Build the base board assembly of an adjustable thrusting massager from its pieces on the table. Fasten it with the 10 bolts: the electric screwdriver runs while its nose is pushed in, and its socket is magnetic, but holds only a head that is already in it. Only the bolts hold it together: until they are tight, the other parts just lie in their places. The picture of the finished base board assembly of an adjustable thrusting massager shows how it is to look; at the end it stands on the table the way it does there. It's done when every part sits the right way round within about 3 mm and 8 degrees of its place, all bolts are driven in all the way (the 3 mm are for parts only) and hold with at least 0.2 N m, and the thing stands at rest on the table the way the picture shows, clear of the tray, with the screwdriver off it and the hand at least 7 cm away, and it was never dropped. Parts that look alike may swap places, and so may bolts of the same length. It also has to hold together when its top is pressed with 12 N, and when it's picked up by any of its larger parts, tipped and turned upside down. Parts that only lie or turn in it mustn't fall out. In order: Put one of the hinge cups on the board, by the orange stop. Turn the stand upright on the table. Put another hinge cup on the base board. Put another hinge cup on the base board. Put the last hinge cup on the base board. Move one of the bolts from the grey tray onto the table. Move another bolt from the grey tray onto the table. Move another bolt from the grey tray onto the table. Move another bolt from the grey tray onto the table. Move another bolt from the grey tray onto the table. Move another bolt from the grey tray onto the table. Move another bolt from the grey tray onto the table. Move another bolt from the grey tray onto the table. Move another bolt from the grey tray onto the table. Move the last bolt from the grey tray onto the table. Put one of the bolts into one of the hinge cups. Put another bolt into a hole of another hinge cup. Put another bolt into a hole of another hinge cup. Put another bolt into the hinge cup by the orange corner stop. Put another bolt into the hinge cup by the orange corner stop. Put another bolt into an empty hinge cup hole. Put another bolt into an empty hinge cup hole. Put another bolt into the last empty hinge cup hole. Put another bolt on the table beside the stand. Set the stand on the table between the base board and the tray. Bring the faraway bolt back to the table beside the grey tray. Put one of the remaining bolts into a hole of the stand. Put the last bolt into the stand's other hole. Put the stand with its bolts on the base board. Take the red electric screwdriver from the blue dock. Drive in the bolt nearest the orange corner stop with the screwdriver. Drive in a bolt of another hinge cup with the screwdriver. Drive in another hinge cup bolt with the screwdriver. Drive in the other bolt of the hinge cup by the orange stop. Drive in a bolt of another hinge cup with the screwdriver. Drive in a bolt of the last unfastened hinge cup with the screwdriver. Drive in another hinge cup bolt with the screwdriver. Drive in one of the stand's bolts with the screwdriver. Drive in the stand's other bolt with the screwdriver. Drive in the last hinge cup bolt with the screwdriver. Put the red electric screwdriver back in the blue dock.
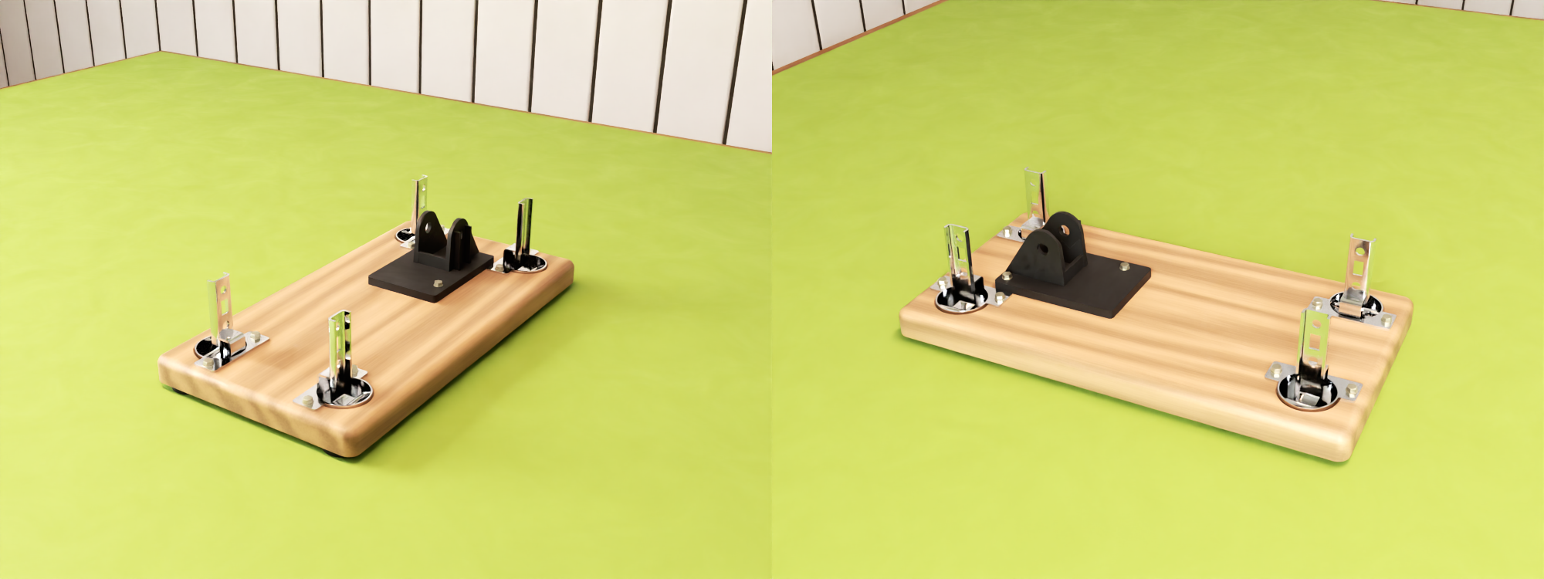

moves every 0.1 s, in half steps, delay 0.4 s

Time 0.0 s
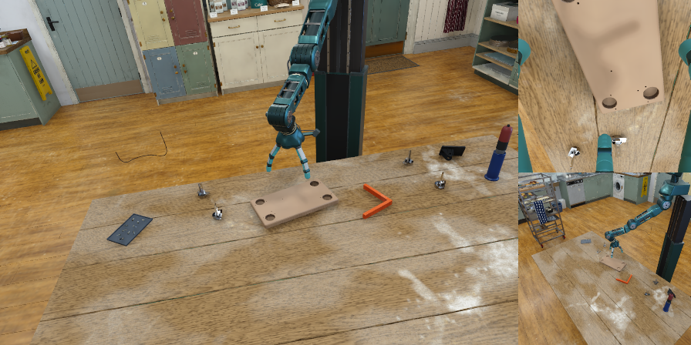C534 R517674519500600500457500410148t500416653i573542653m427542653e536591558

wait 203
R503502497t500505500i495497500m505497500
R508506493499502504500t500511500i491495500m509495500
R525514480493508512500t500511500i490494500m510494500
R548526465487514521500t500509500i491495500m509495500
R571532458485518526500t500506500i491495500m509495500
R587532457481522527500t500505500i491495500m509495500
R597530462478526525500t500506500i491495500m509495500
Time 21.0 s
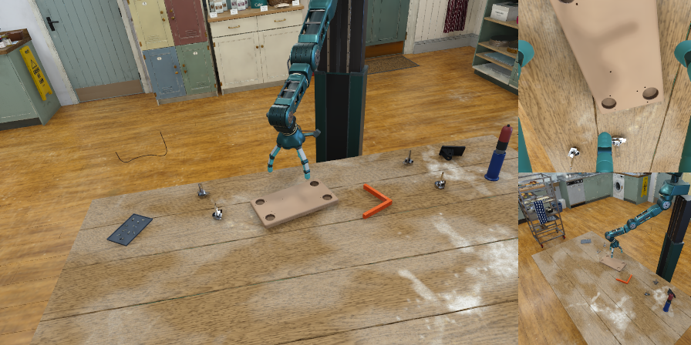C534 R518674518499600499457499410140t500421653i568539653m432539653e537590557

R601528469477528522500t500507500i491495500m509495500
R603524481477530515500t500508500i490495500m510494500
R607522495476530509500t500508500i490494500m510494500
R606520505478530504500t500508499i490494499m510494499
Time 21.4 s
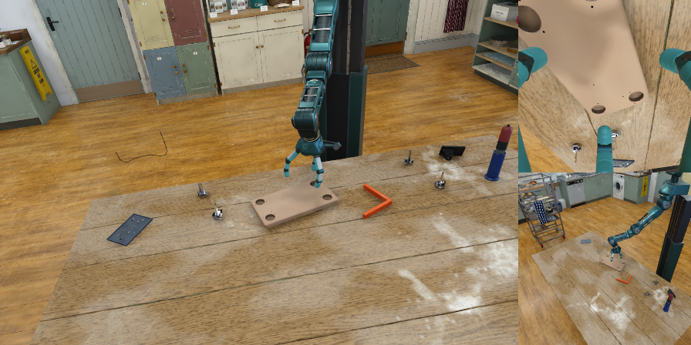C534 R532681509480598490447481417116t500432653i556532653m444532653e550601561

R603516515480530502500t500508500i490494495m510494494
R599514522482530497500t500508500i490494490m510494490
R597516531484530494500t500509500i489494485m511494485
R595514536487530491500t500512494i490494488m510494489
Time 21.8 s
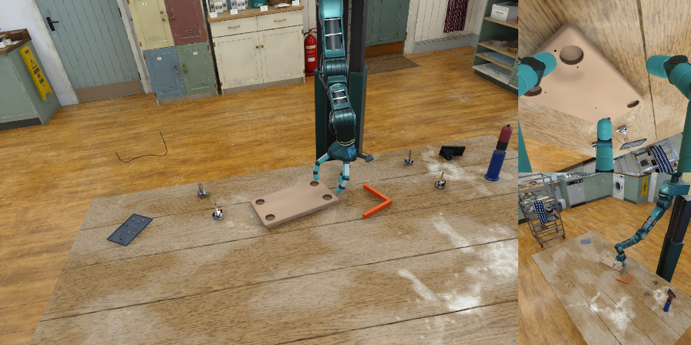C534 R554686505465591480434461436092t500441653i545526653m455526653e565610569

R593514545488528489500t500512490i491495494m509495494
R589512552490528486500t500511487i491495498m509495498
R587512559493526483500t500512489i495497499m505497499
R585510560494526481500t500509494i495497500m505497500
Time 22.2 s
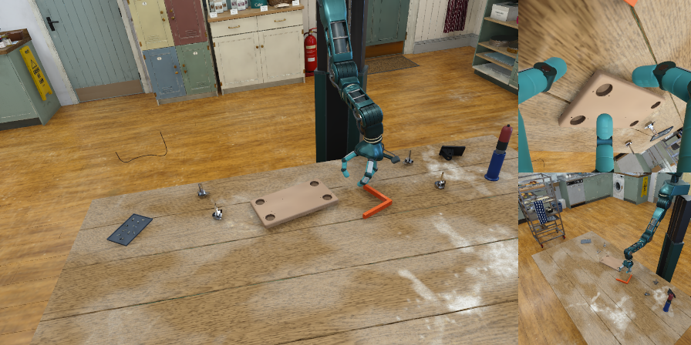C534 R576689509460589477421454459064t500451653i531518643m469518643e575616579

R584510562498526480500t500507497i496498500m504498500
R580510565500524479500t500505499
R580510570502524479500t500505500
R575508574504524478500t500505500
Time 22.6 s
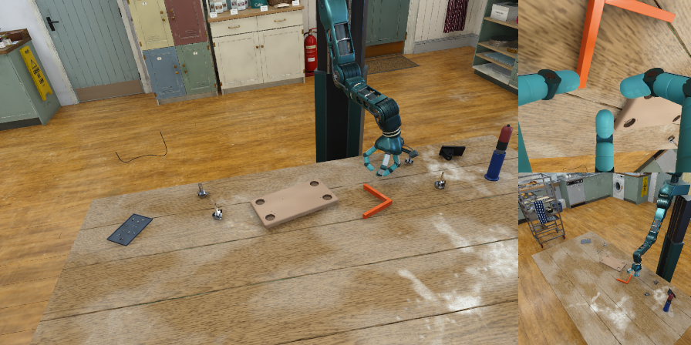C534 R596692520464591479411460480038t500467639i521512637m479512636e579621590

R569504577506522477500t500502499i498499499m502499499
R564502579508520477500t500505497i493496496m507496496
R559500576510518478500t500509495i488493492m512493492
R552498570510516478500t500509495i488493492m512493492
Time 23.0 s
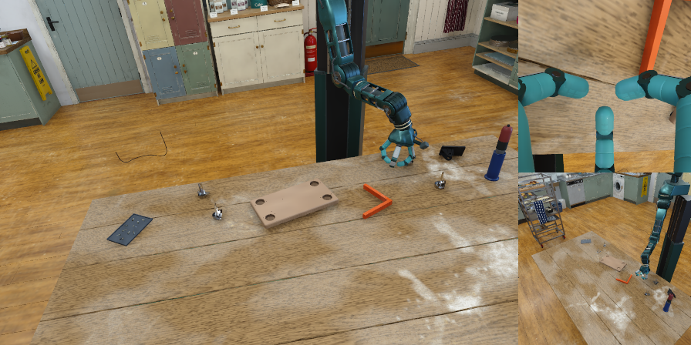C534 R615694535474595484404474498027t500475636i517510636m483510636e580625600

R543494560511514480500t500499503i505503504m495503504
R531496547509510487500i509505506
R519502530506506492500
R510506514503504495500
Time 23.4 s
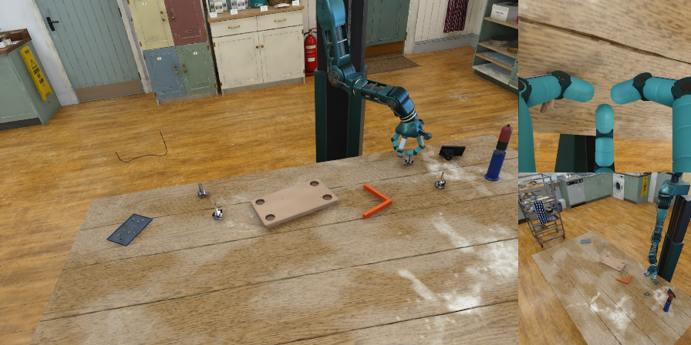C534 R630695552489599493401490513013t500482634i511507633m489506633e578627609

R503508503
R500508500
hold
hold
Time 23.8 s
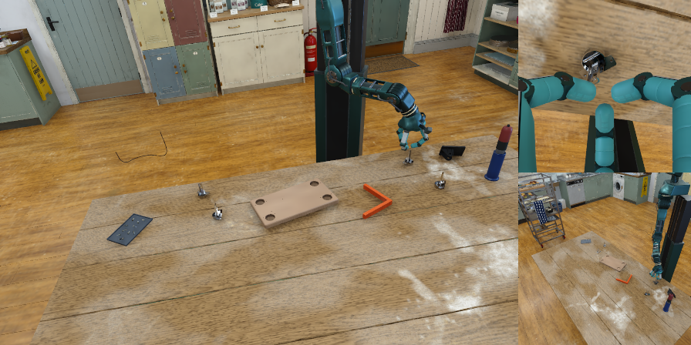C534 R638694563499600499402499520019t500481636i515509636m485509636e575628614

hold
hold
hold
hold
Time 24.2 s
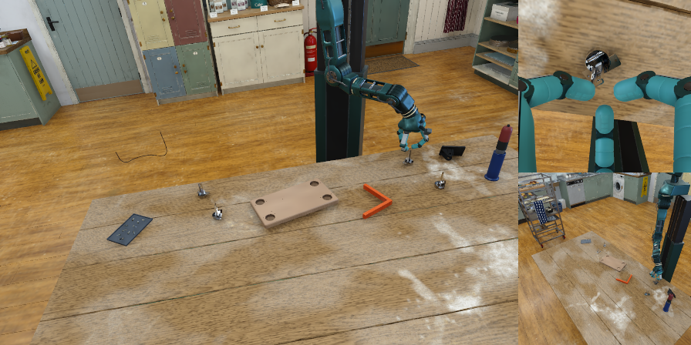C534 R638696563500600499402500521021t500481637i516509636m484509637e575628614

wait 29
R500506500
R501512498
R503516497502500499500
R505518496
R503522495
R501524498
R500520500
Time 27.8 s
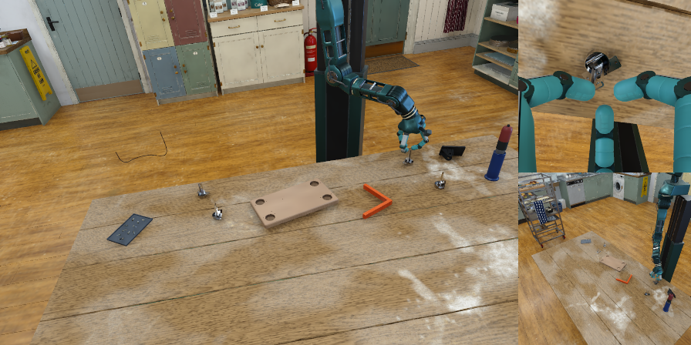C534 R638697563500600500402500521021t500481637i516509636m484509637e576628614

R500512500
R500506500
hold
hold
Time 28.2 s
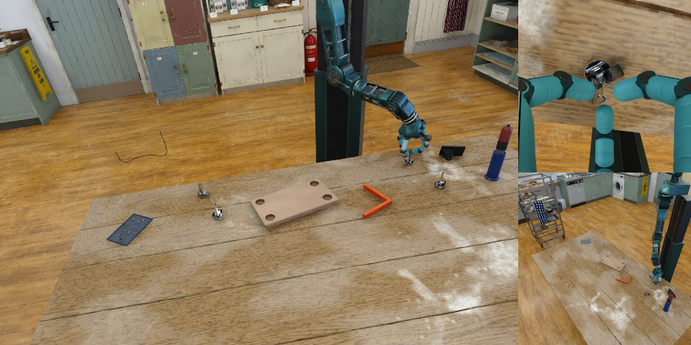C534 R639702562500600500402500521021t500481637i516509636m484509637e577627612

hold
R500500500
hold
Rt500505500i496498500m504498500
Rt500506500m505497500
Ri496498500
Rt500505500i496498500m505497500
Rt500504500i496498500m505497500
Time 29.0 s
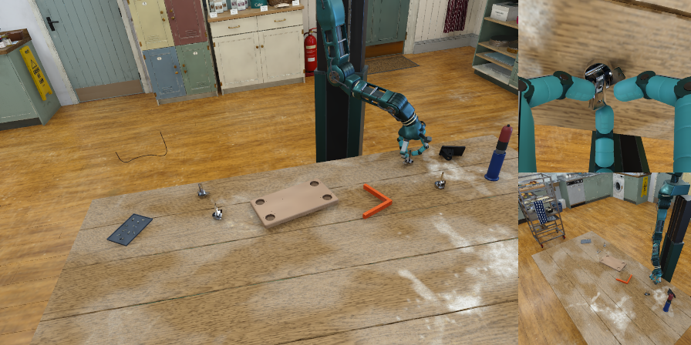C534 R639703562500600500402500521021t500481637i516509636m484509637e577627611

Rt500505500i496498500m505497500
Rt500505500i496497500m505497500
Rt500500499i496498500m501500499
Rt500501498i499500499m502499498
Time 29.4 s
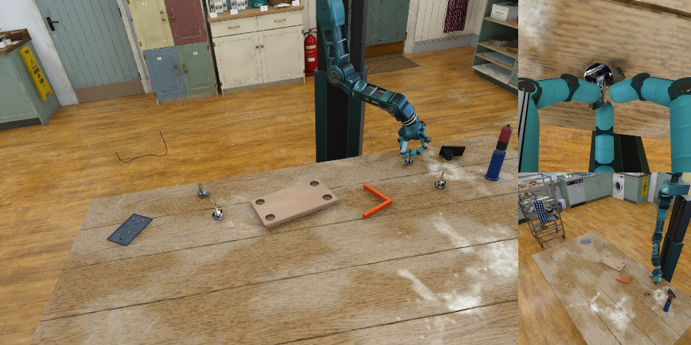C534 R639703562500600500402500521010t500487637i512507636m489506637e577627611

Rt500503497i497498497m505497496
Rt500506497i496497496m507496495
hold
Rt500505497
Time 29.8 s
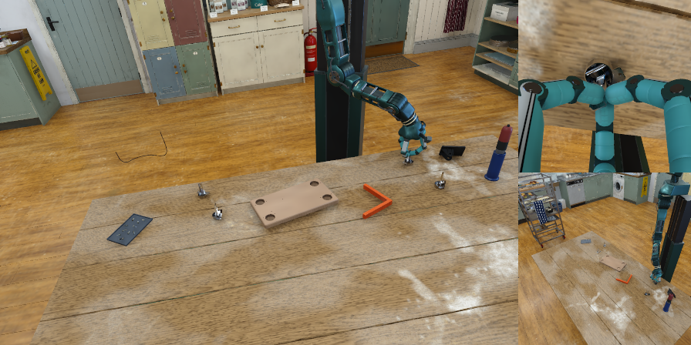C534 R639703562500600500402500521002t500491638i508505637m492505638e577627611

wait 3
R500496500
R500488500
R495478497
R488470495
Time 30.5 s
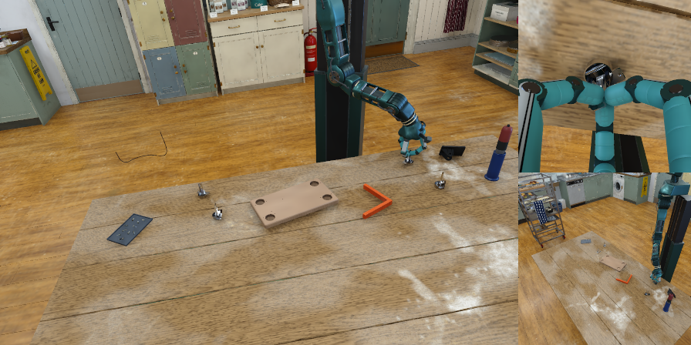C534 R639703562500600500402500521002t500491637i508504636m492504637e577627611

R473472487501504502500
R456478478501506502500m506495495
R445484471500508500500m506495495
R440486468500508500500m506495495
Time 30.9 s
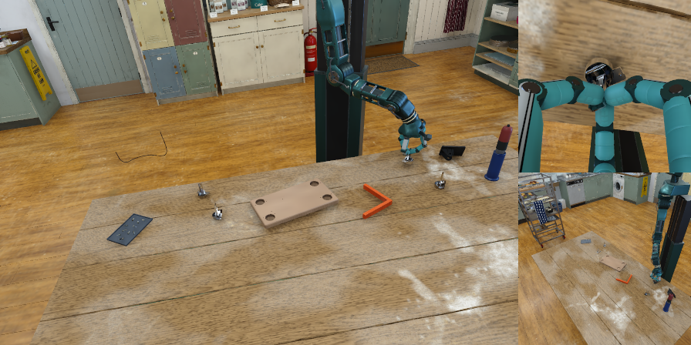C534 R638700562500600500402500521001t500491637i508504636m492504637e577627612

R438488467500508500500m506495495
R440488466500508500500m506495495
R438490467501508502500m506495495
R438492467499510502500m506495495
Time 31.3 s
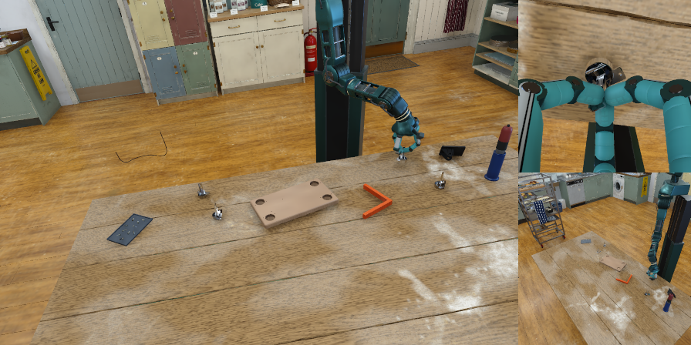C534 R628695557500600500403500526001t500491637i508504636m492504637e573628614

R437492465498510501500m506495495
R438492467500508500500m506495495
R440492466500508500500m506495495
R438492467501508502500m506495495
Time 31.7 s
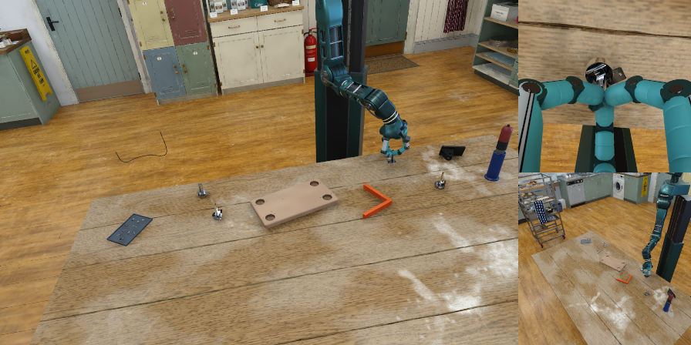C534 R615693549500600501405500532001t500491637i508504636m492504637e571628614

R435492465501508502500m506495495
R437494465498510501500i497498498m506495495
R438496467498510501500m506495495
R438498467501508502500m506495495
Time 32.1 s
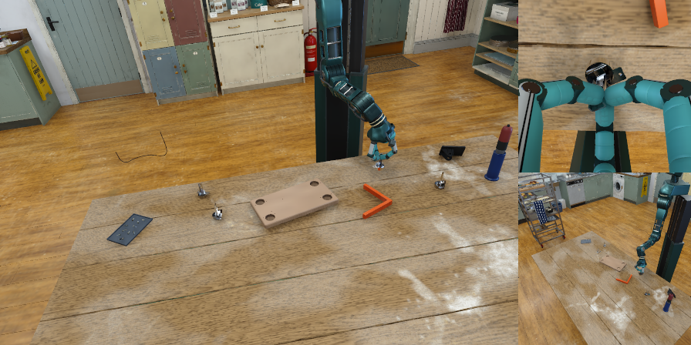C534 R601691542501600500408500538001t500491637i508504636m492504637e569628613

R437498465501508502500m506495495
R436498467500508500500m506495495
R436500467500508500500m506495495
R436500467501510502500m506495495
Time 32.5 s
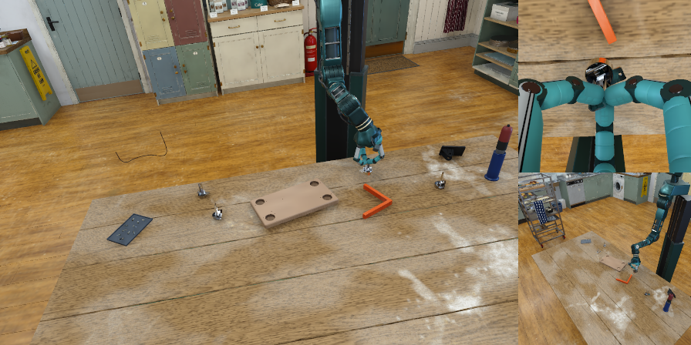C534 R587690535501600500410501544001t500491637i508504636m492504637e568627609

R438500469501510502500m506494495
R441498470498508501500m506494495
R441498470498508501500m506494495
R441498470500510500500m506494495
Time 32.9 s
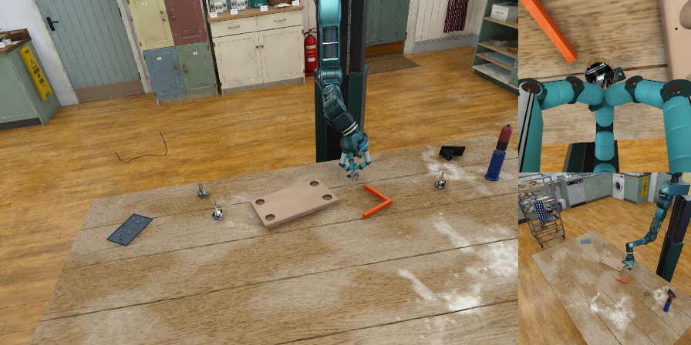C534 R573690527501600500413500550001t500491637i508504636m492504637e565626602

R441500470501508502500m506494495
R442502467501508502500m506494495
R450506471500508500500m506494494
R458512479498506501500i498498498m506494494
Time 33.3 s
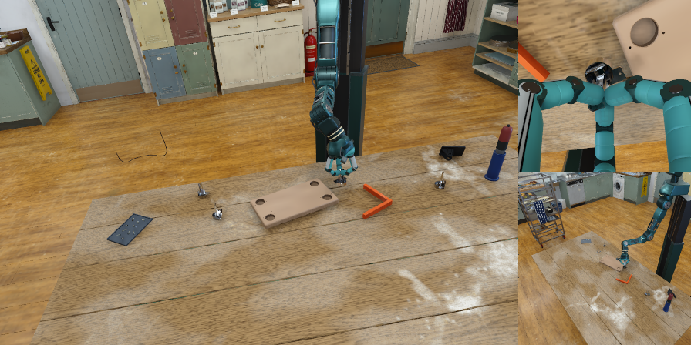C534 R560690521501600500417501556001t500491637i508504636m493504637e561624595

R473516487498504501500m506494494
R487516491m506494494
R497514497i498498498m506494494
R499510498i498498498m506494494
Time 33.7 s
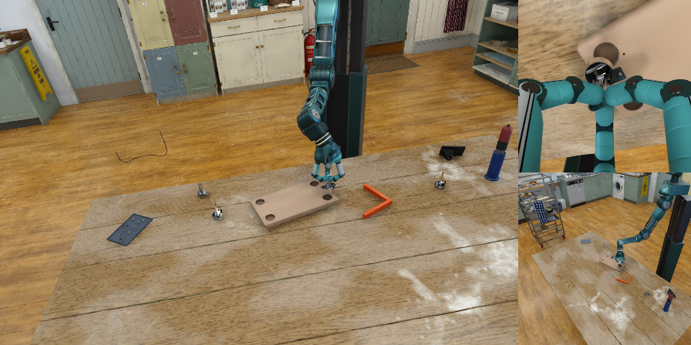C534 R548691514501600500420500561001t500491637i508504636m493504637e555620587

R500506500m506494494
Rm506494494
Rm506494494
Rm506494494
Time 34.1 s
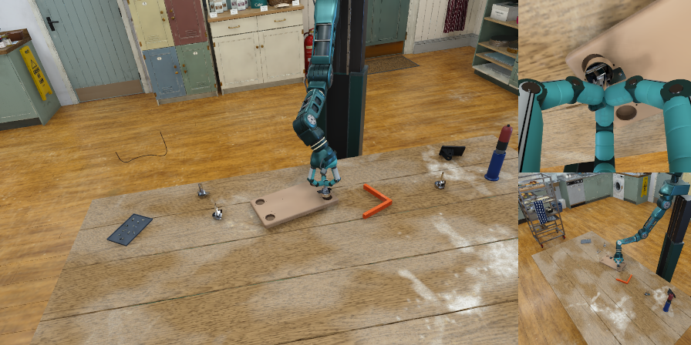C534 R545695513500600500421501562001t500491637i508504636m493504637e553618583

Rm506494494
Rm506494494
Rm506494494
Ri498498499m506494495
Ri498498499m506494494
Ri498498499m506494494
Rm506494494
Ri498498498m506494494
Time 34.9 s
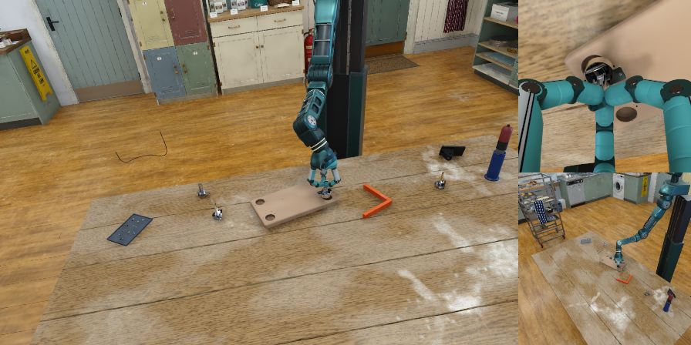C534 R545695513500600500421501562001t500491637i508504636m493504637e553618583

R500500500i498498498m506494494
Ri498498498m506494494
Rm506494494
Rm506494494
Rm506494494
Rm506494494
Ri499498499m506494494
Ri499498499m506494494
R501504504494498494500i499498499m506494494
R502508506486496490500i499498498m506494494
R502510508483494486500i499498498m506494494
R502508506484494488500i499498499m506494494
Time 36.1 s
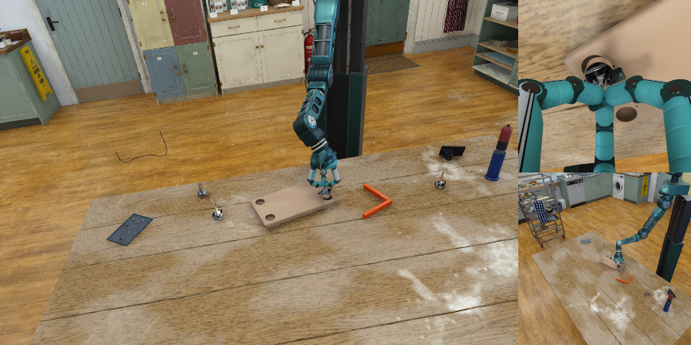C534 R545695513500600500421501562001t500491637i508504636m493504637e553618583

R501508504491496492500i499498499m506494494
R501506502i499498499m506494494
Ri498498499m506494494
R499504502i499498499m506494494
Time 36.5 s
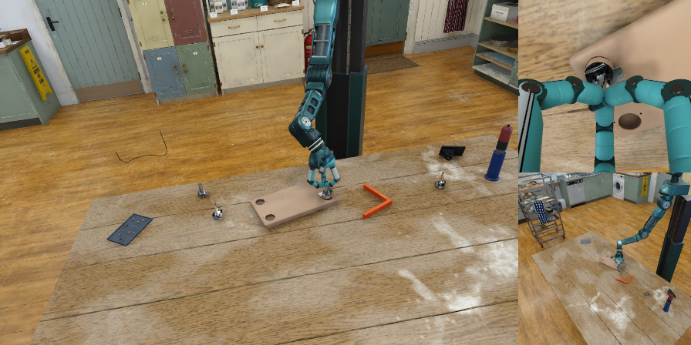C534 R546697513508599490420512558002t500491637i508505636m493504637e552619586

Ri499498499m506494494
R497500503i499498499m506494494
R497500505i499498499m506494494
Ri499498499m506494494
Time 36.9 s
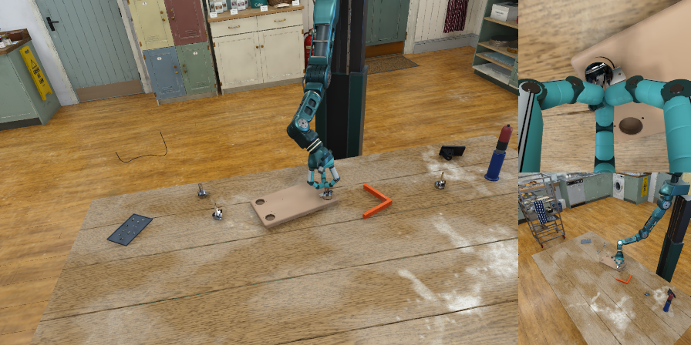C534 R546698514511599488419516557002t500490637i508505636m493504637e551619587

R500500500504500501500i499498499m506494494
R501500498507500504500i499498499m506494494
R503500495510500505500i499498499m506494494
R503502495514500506500i499498499m506494494
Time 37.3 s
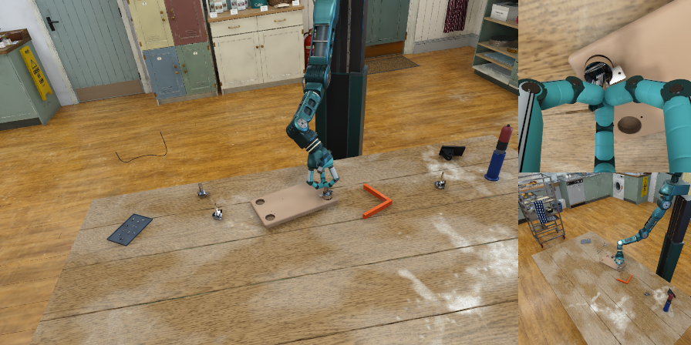C534 R546698515511599488419516557002t500490637i508505636m493504637e551619587

R502502493514500506500i499498499m506494494
R502502493512500505500i499498499m506494494
R504502493512500505500i499498499m506494494
R503502495510500505500i499498499m506494494
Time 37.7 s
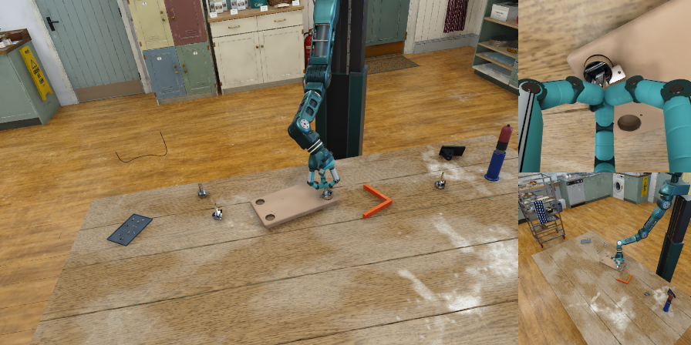C534 R546699514508600494419510558002t500490637i508505636m493504637e551618585

R501504498i499498499m506494494
R501506498i499498499m506494494
R502508499i499498499m506494494
R500506500i499498499m506494494
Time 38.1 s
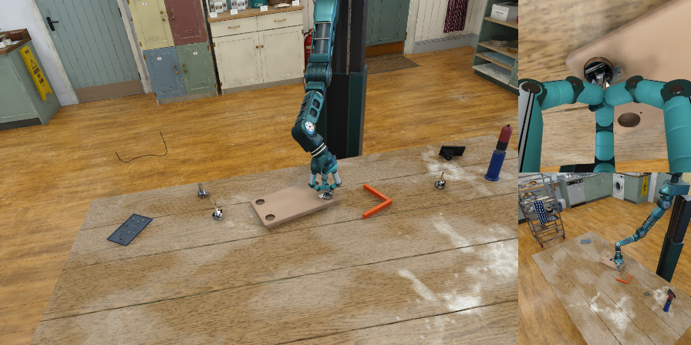C534 R546699513504600504419501558002t500490637i508505636m493504637e550614578

Ri499498499m506494495
R500502500i499498499m506494495
Ri499498499m506494495
Ri499498499m506494495
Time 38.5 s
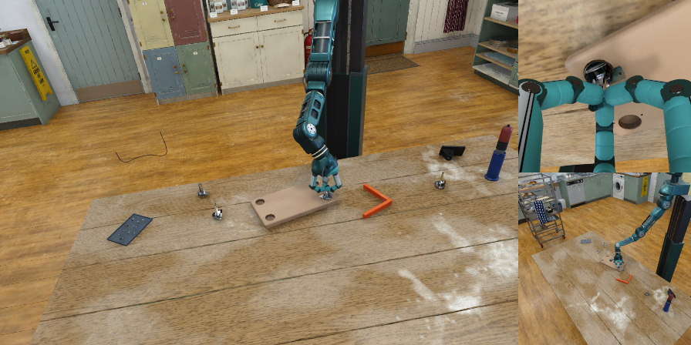C534 R546701513503600505419500558002t500490637i508505636m493504637e550613576

Ri499498499m506494495
Ri499498499m506494495
Ri499498499m506494495
Ri499498499m506494495
Rt500506496i499498499m506494495
Ri499498499m506494495
Ri499498499m506494495
Ri499498499m506494495
Ri499498499m506494495
Rt500503498i500499499m503497497
Rt500500499i499500500m501500500
Rt500499500i501501500m499500500
Rt500498500i502501500m498501500
Rt500497500i503501500m497502500
Rt500497500i503502500m497502500
Rt500494500i504502500m495503500
hold
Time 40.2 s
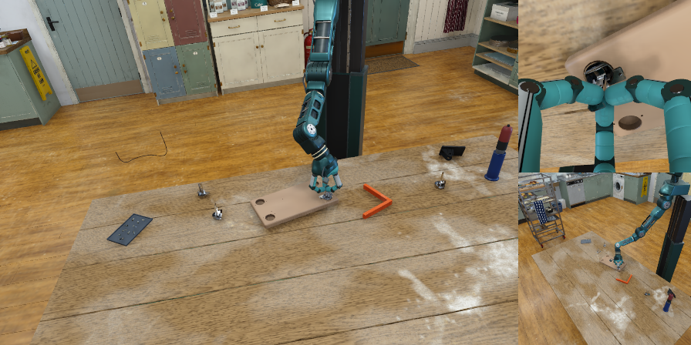C534 R546701513503600505419500558003t500490637i508505636m492504637e550612575

Rt500498500
hold
Rm500500499
hold
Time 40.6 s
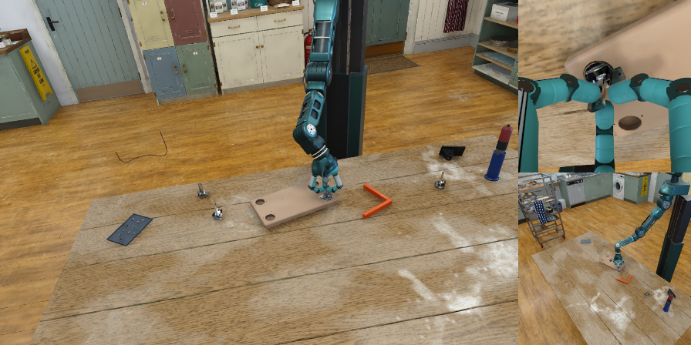C534 R546701513503600505419500558012t500485637i512507636m488507637e550612575

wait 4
R500498500t500497499i503502500m497502500
R500486500
R500476500t500497500
R498474501
R501476502
R500486500502500499500
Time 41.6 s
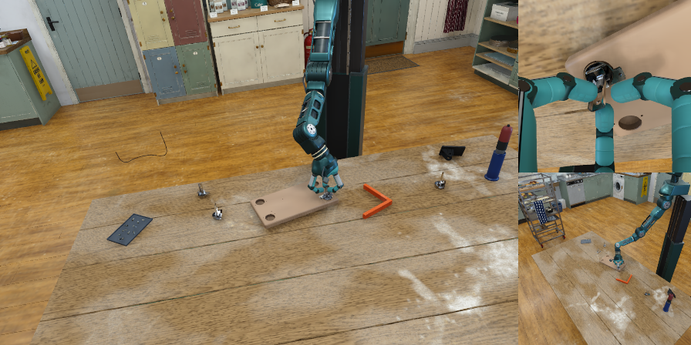C534 R546700513503600505419500558018t500482636i515508636m485508636e550612575

hold
hold
R500500500
hold
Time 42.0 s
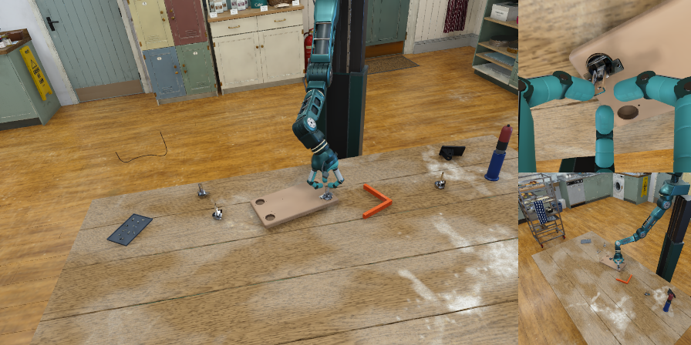C534 R546695513503600505419500558022t500480637i516509636m484509636e551615579

hold
hold
hold
hold
hold
